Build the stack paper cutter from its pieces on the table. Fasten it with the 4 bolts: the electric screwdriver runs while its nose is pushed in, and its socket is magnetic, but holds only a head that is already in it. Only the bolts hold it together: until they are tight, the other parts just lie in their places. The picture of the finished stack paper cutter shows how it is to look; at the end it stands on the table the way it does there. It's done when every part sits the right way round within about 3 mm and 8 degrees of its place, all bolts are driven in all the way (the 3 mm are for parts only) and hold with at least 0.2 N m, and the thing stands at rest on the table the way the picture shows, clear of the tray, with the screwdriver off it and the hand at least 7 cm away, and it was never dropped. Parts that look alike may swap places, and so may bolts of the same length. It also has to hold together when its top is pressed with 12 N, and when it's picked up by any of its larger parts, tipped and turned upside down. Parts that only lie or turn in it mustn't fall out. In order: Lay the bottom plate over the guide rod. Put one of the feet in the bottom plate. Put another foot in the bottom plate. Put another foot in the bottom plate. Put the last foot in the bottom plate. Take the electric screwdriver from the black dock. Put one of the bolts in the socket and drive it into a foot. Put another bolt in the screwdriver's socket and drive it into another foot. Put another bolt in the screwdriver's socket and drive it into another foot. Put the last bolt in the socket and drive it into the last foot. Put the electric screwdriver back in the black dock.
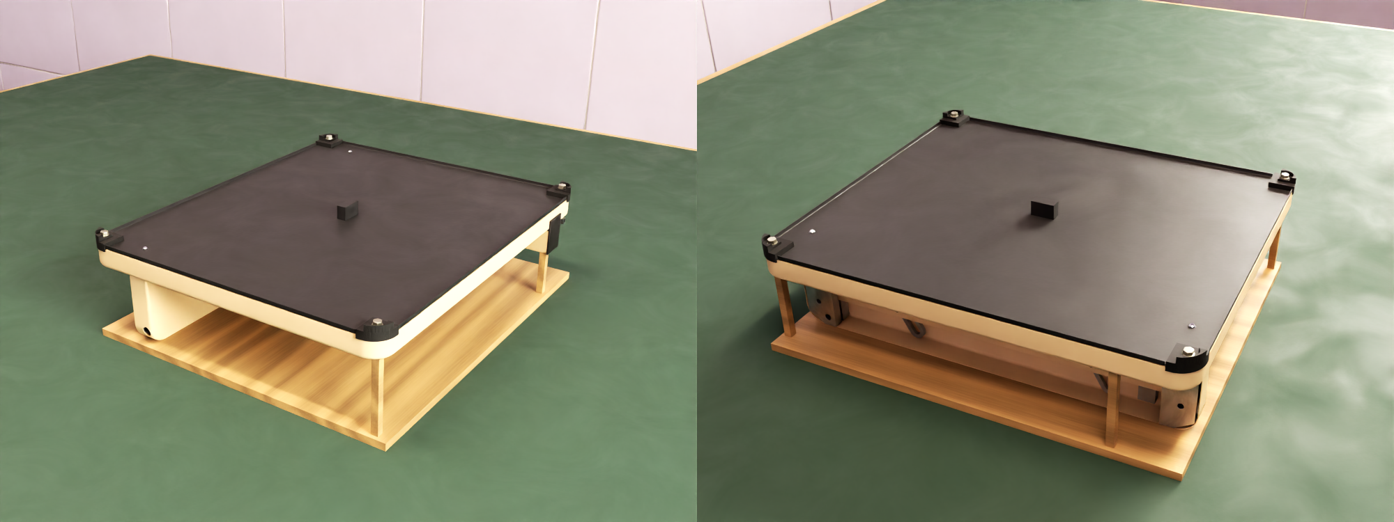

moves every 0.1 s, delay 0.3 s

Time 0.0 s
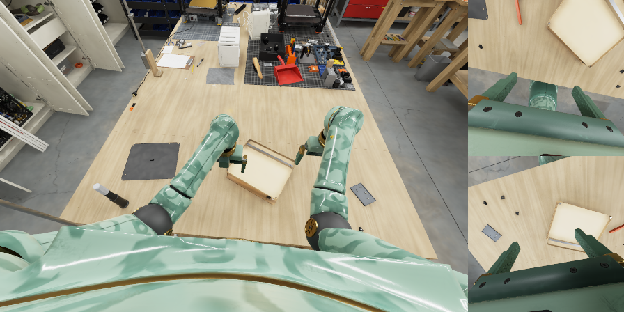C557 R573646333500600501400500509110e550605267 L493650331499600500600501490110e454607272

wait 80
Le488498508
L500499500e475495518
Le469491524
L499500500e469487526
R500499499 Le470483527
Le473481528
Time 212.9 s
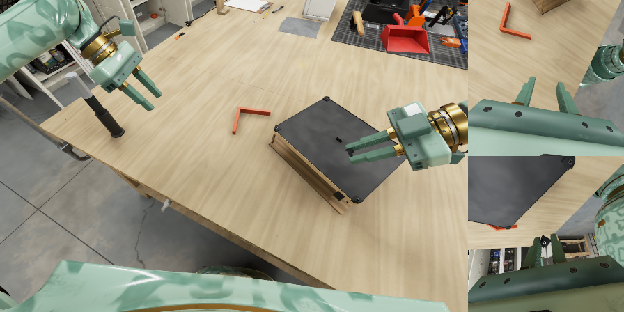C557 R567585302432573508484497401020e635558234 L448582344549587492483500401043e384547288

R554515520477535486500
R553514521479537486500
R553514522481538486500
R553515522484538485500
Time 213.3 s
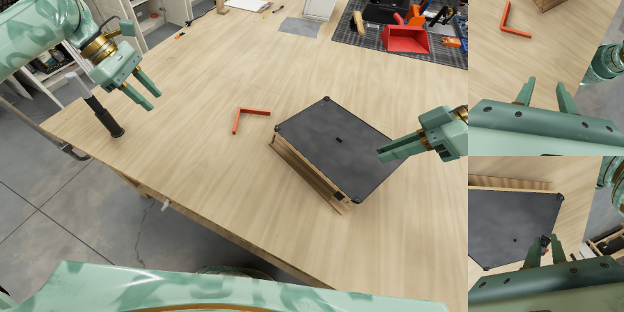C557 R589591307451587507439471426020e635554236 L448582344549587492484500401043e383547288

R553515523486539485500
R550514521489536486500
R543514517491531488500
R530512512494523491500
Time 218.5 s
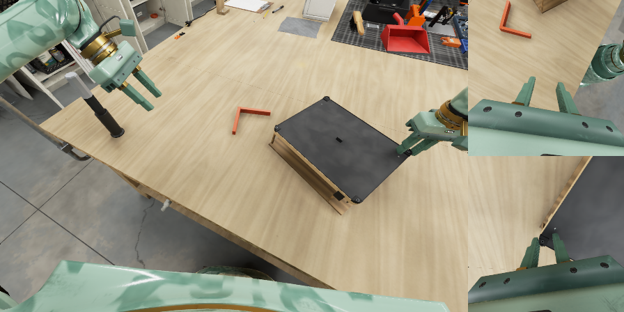C557 R624612322501600501401501516027e630560250 L449582344549587492483500401043e383547288

hold
hold
hold
hold
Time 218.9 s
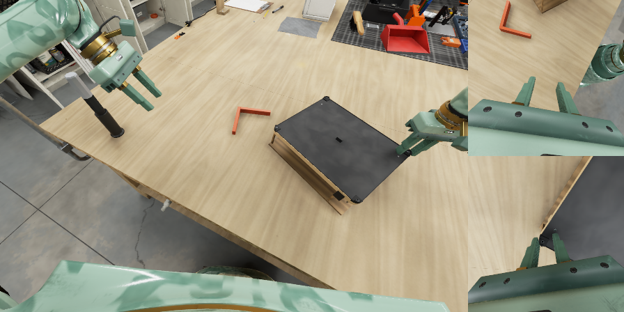C557 R624611322501600501401501516027e630560251 L448582344549587492483500401043e383547288

hold
R500497500
R502494499
R503484499
R503475499
R501474499
R500480499
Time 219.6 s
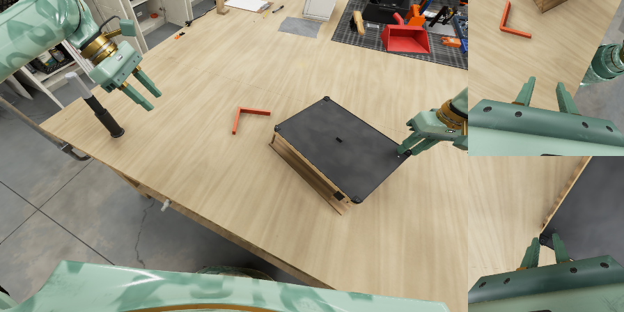C557 R625610322501600501401501516027e630558250 L449582344549587492483500401043e384547288

R500489499
R500495500
hold
hold
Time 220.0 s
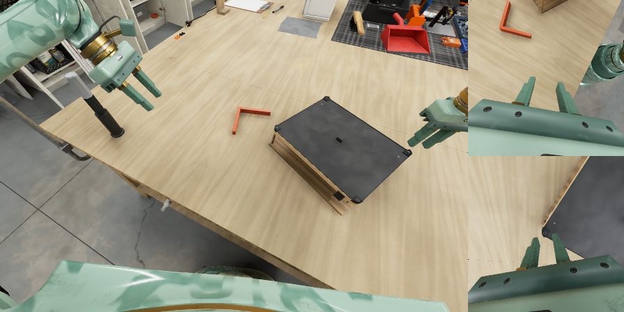C557 R625600322501600501401501516027e631555251 L449582344549587492483500401043e384547288

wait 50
L500499499500500500505
L498498499500497501500
L495495500499493503500
L490491501497485506500
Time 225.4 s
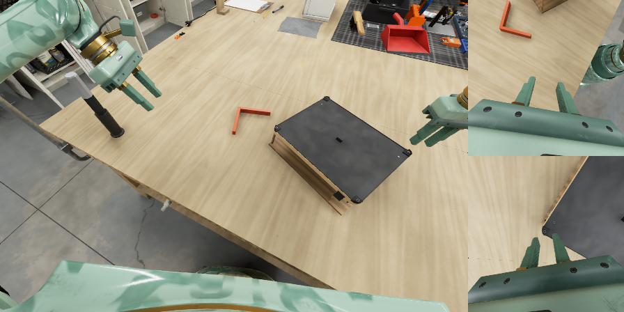C557 R625600322501600501401500516027e631554251 L449582344549587492483500401043e384547288

L485487501495476510500
L480483501494468512500
L477479502495463512500
L474478502496459511500
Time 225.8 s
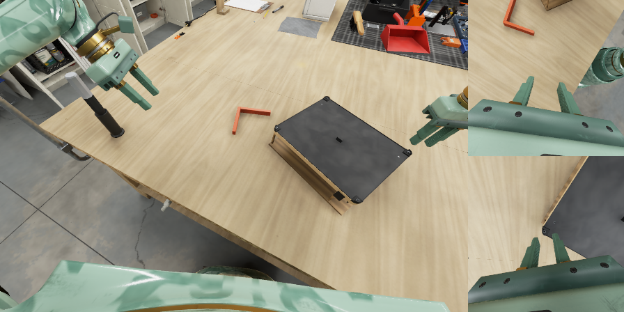C557 R625600322501600501401500516027e631554251 L446579344544590497499497400048e382543287

L473478502497458511500
L472477503499457510500
L473477504501458508500
L471480504504457506500
